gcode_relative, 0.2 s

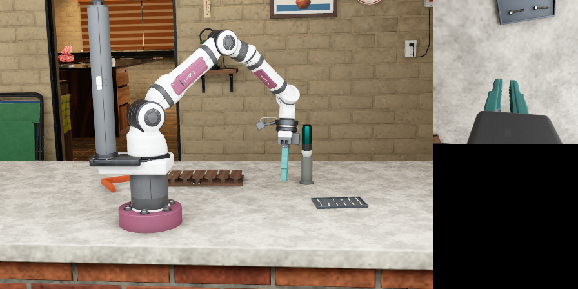R 241 -361 71, -17 5 -98, -98 11 18, 10. Camera -1460 -347 487, 98 11 -18, 11 -99 -2

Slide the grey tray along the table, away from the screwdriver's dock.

G91 G1 X-20.6 Y-39.2 Z-3.4 A0.7 B-2.8 C3.0 S10.1
